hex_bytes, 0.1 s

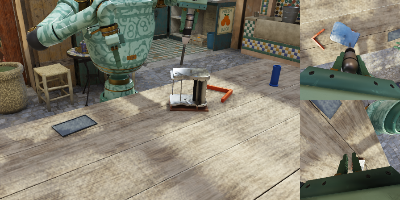R -122 332 1062, 21 98 4, -20 0 98, 14. L 156 208 1170, -12 99 -3, -97 -12 -18, 35. Base. Camera 553, 0 42 91, 100 0 0

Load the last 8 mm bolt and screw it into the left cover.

8077FF7FD800800800E047F07BF80985D7FB854FEF800800800
